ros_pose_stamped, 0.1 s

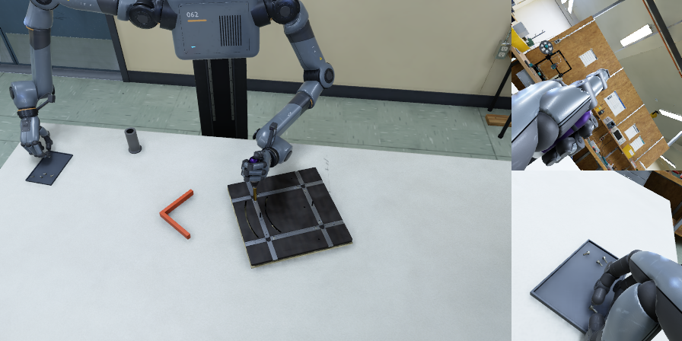R 265 -619 18, -1 24 -97, 99 -14 -4, 2, tips 18 33 107, 25 60 109, 6 44 75, -13 41 66. L 547 42 198, 25 -93 25, -93 -31 -22, 0, tips 69 -94 79, 25 -47 84, 6 -35 72, -13 -37 72. Base. Camera 1411 43 1087, -69 5 -73, 7 100 0
right_pose: {position: {x: 0.2649, y: -0.6188, z: 0.0183}, orientation: {x: -0.752, y: -0.648, z: -0.076, w: 0.092}}
right_gripper: {position: 0.0024}
right_thumb: {thumb_x: 0.0177, thumb_y: 0.0330, thumb_z: 0.1072}
right_index: {index_x: 0.0251, index_y: 0.0599, index_z: 0.1089}
right_middle: {middle_x: 0.0056, middle_y: 0.0440, middle_z: 0.0747}
right_ring: {ring_x: -0.0131, ring_y: 0.0405, ring_z: 0.0663}
left_pose: {position: {x: 0.5471, y: 0.0419, z: 0.1982}, orientation: {x: 0.440, y: -0.425, z: 0.679, w: 0.406}}
left_gripper: {position: 0.0000}
left_thumb: {thumb_x: 0.0693, thumb_y: -0.0939, thumb_z: 0.0791}
left_index: {index_x: 0.0246, index_y: -0.0466, index_z: 0.0838}
left_middle: {middle_x: 0.0056, middle_y: -0.0353, middle_z: 0.0718}
left_ring: {ring_x: -0.0127, ring_y: -0.0365, ring_z: 0.0716}
base: {forward: 0.0000, left: 0.0000, turn_left: 0.000}

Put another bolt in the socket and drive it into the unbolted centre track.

right_pose: {position: {x: 0.2648, y: -0.6188, z: 0.0183}, orientation: {x: -0.752, y: -0.648, z: -0.076, w: 0.092}}
right_thumb: {thumb_x: 0.0177, thumb_y: 0.0326, thumb_z: 0.1075}
right_index: {index_x: 0.0254, index_y: 0.0599, index_z: 0.1089}
right_middle: {middle_x: 0.0056, middle_y: 0.0441, middle_z: 0.0746}
right_ring: {ring_x: -0.0132, ring_y: 0.0405, ring_z: 0.0664}
left_pose: {position: {x: 0.5471, y: 0.0408, z: 0.1981}, orientation: {x: 0.440, y: -0.426, z: 0.679, w: 0.405}}
left_thumb: {thumb_x: 0.0672, thumb_y: -0.0953, thumb_z: 0.0793}
left_index: {index_x: 0.0247, index_y: -0.0461, index_z: 0.0807}
left_middle: {middle_x: 0.0056, middle_y: -0.0370, middle_z: 0.0686}
left_ring: {ring_x: -0.0128, ring_y: -0.0379, ring_z: 0.0685}
base: {forward: 0.0000, left: -0.0001, turn_left: 0.000}
